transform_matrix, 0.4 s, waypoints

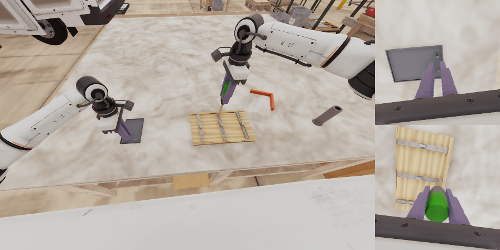R 545 -219 152, 1 2 -100, 100 -1 1, 37. L 454 237 47, -3 0 -100, -100 -2 3, 14. Base. Camera 141 -7 547, 56 -6 -82, -11 -99 0
right matrix: 0.014 1.000 0.012 0.545 1.000 -0.014 0.020 -0.219 0.020 0.012 -1.000 0.152; gripper: 0.037
left matrix: 0.025 -0.999 -0.027 0.454 -1.000 -0.025 -0.002 0.237 0.001 0.027 -1.000 0.047; gripper: 0.014
base: 0.000 0.000 0.000

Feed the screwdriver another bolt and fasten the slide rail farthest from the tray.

right matrix: 0.015 1.000 0.003 0.544 1.000 -0.015 0.023 -0.219 0.023 0.002 -1.000 0.148; gripper: 0.027
left matrix: 0.072 -0.991 -0.115 0.454 -0.997 -0.071 -0.013 0.253 0.004 0.116 -0.993 0.023
